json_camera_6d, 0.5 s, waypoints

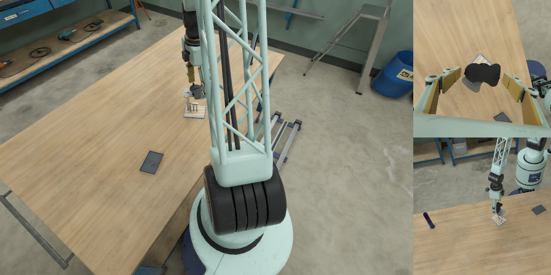R -46 -259 968, 0 58 82, 47 72 -51, 130. Base. Camera 825, 0 -58 -81
{"arm": {"position": [-0.046, -0.259, 0.968], "rotation": [0.880, -0.385, 0.277, 0.474, 0.719, -0.508], "gripper": 0.130}, "base": [0.000, 0.000, 0.000]}

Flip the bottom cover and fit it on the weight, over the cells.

{"arm": {"position": [-0.039, -0.253, 0.981], "rotation": [0.726, 0.003, 0.688, 0.479, 0.715, -0.509], "gripper": 0.130}, "base": [0.000, 0.000, 0.000]}
